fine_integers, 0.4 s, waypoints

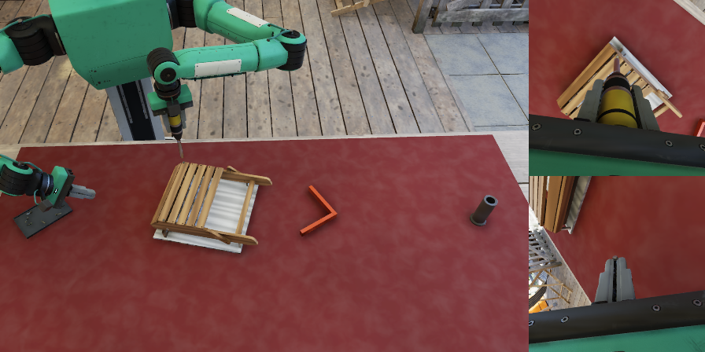R 463 -231 81, 3 73 -68, 27 -66 -70, 2. L 457 61 243, 0 0 -100, 3 100 0, 34. Base. Camera 1401 -94 1136, -58 27 -77, 41 91 1
46322,-23091,8099,-23055,-3077,-1724,171,45726,6079,24301,-482,-31392,-16,3407,0,0,0

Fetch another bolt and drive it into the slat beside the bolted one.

48070,-18176,9405,-19554,-7858,-5151,19,45805,5821,25636,-484,-31393,-19,27,-9,-13,0
